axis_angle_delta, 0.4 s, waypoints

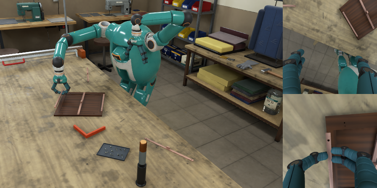R 598 -135 40, -1 0 -100, -64 77 0, 5, tips 0 -12 129, 12 10 130, -12 10 130. L 330 290 339, 0 0 -100, 0 -100 0, 126, tips 0 75 145, 12 -74 147, -12 -74 147. Base. Camera 1532 1218 890, -72 -52 -47, -61 79 5

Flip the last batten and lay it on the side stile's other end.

right position: 0.2 0.0 -1.8; rotation: 0.23 -0.23 0.95 1.1; gripper: 0.0; thumb: 0.0 0.5 -0.3; index: 0.0 -0.5 -0.2; middle: 0.0 -0.5 -0.2
left position: 0.0 0.0 0.0
